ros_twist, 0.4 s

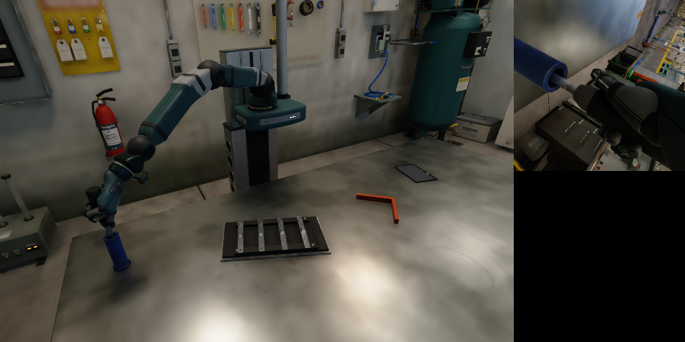R 491 -733 182, -14 -89 -44, 98 -6 -19, 0, tips 66 95 79, 21 33 74, 5 29 64. Base. Camera 1212 -543 600, -81 35 -47, 42 91 -5

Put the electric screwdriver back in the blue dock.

twist: {linear: {x: 0.001, y: 0.002, z: -0.058}, angular: {x: 0.00, y: -0.02, z: -0.01}}
gripper: {position: 0.000}
thumb: {thumb_x: 0.000, thumb_y: 0.000, thumb_z: 0.000}
index: {index_x: 0.000, index_y: 0.000, index_z: 0.000}
middle: {middle_x: 0.000, middle_y: 0.000, middle_z: 0.000}
cmd_vel: {linear: {x: 0.000, y: 0.000}, angular: {z: 0.000}}
